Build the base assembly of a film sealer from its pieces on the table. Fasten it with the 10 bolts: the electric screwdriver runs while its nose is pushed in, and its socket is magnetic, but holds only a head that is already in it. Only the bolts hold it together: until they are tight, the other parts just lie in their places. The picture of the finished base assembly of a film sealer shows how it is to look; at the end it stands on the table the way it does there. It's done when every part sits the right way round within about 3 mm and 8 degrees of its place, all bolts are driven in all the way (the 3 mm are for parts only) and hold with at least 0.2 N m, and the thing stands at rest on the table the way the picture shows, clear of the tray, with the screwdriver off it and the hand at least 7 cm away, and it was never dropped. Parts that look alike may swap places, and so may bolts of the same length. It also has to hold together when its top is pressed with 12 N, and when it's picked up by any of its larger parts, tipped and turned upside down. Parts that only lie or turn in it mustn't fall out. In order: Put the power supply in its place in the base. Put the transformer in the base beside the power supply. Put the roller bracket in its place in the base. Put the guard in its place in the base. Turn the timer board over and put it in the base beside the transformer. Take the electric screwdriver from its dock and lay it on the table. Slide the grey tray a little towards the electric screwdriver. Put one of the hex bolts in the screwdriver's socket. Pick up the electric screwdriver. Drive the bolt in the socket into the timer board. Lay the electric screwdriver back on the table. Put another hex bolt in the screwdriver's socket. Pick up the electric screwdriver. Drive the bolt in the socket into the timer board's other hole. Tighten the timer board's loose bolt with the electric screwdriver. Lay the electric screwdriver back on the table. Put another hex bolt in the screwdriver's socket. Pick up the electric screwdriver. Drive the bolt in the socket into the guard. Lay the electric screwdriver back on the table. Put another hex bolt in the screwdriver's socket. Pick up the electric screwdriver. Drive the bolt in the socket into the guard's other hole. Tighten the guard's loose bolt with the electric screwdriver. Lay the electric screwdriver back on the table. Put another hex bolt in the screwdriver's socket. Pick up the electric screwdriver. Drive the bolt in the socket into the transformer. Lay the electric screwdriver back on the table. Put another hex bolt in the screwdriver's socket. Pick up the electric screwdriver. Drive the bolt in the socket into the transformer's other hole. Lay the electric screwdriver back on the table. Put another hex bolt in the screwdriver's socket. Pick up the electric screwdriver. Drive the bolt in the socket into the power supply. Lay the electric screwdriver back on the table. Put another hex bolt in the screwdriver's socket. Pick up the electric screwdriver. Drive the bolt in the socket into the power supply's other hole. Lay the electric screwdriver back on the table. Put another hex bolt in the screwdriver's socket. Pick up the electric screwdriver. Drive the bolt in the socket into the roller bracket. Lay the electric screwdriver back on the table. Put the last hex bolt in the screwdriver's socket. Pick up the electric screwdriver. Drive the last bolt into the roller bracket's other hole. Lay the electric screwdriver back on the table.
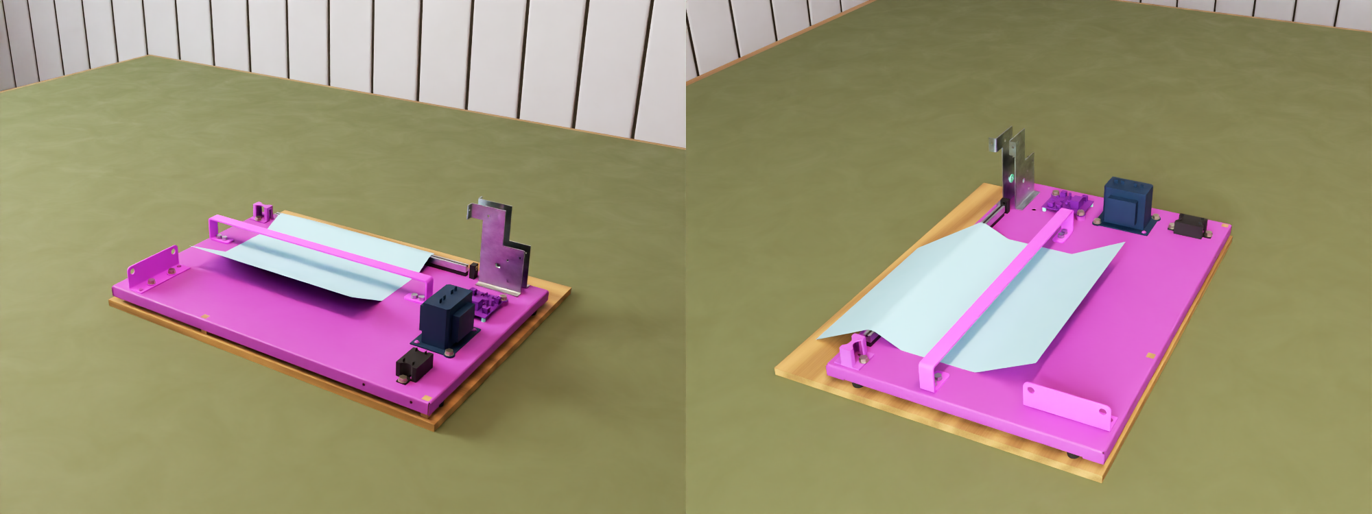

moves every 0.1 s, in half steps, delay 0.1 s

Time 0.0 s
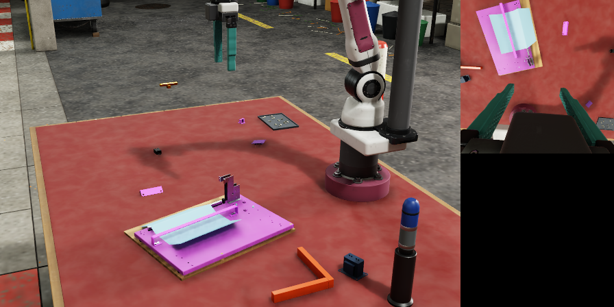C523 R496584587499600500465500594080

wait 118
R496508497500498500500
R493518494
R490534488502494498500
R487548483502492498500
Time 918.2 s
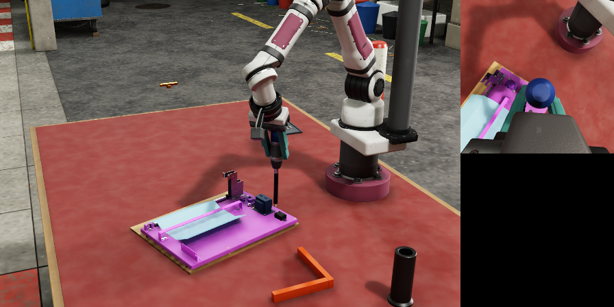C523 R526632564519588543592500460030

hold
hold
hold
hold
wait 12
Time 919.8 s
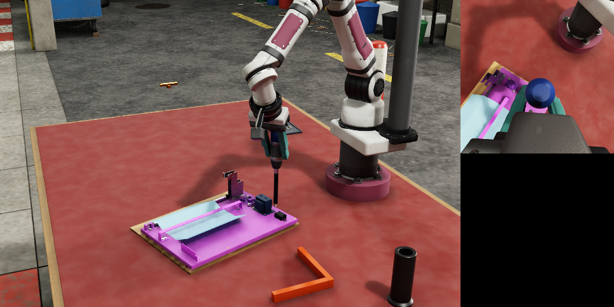C523 R526632564519588543592500460030

hold
hold
hold
hold
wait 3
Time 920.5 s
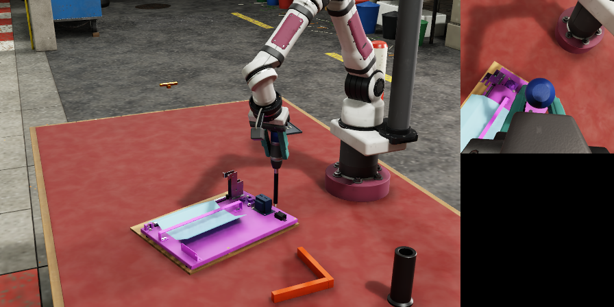C523 R526632564519588543592500460030

hold
hold
hold
hold
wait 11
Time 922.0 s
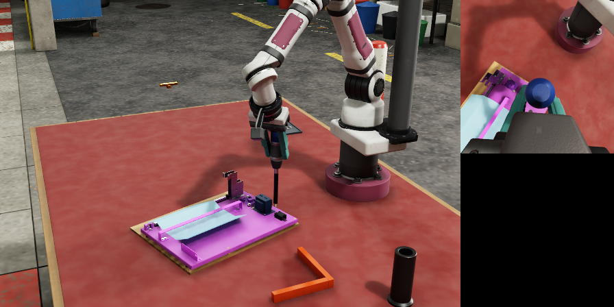C523 R526632564519588543592500460030

hold
hold
hold
hold
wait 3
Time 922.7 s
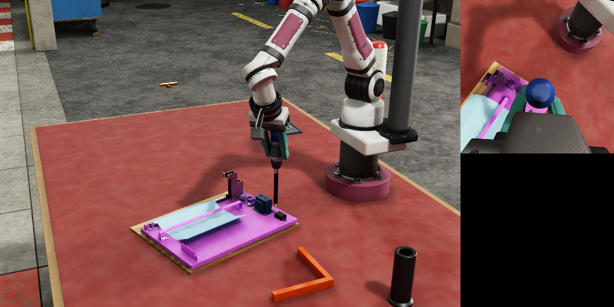C523 R526632564519588543592500460030

hold
hold
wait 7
R498502500
R494506501
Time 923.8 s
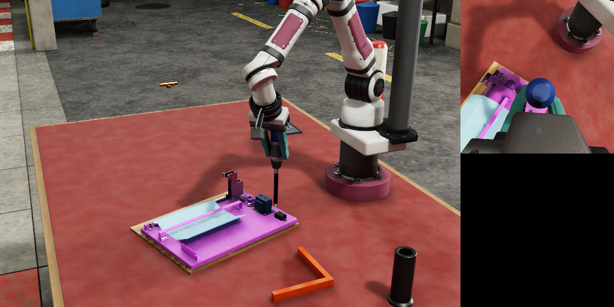C523 R526632564519588543592500460030

R494510501
R494510499
R496510499
R498506500
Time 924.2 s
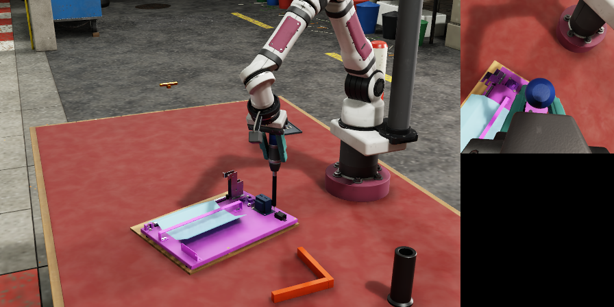C523 R525634564519588543592500460030

R498502500
R498500500
hold
hold
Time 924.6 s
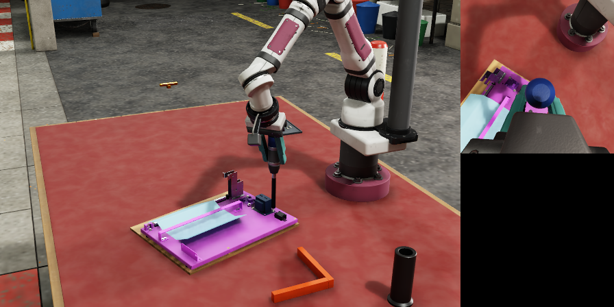C523 R524635564520588543592499460030

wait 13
R502498500
hold
hold
hold
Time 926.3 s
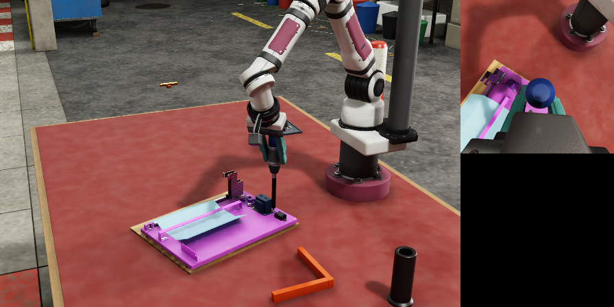C523 R525635564519588543592500460030

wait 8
R500500500
R500502500
R500504500
R500504500
hold
hold
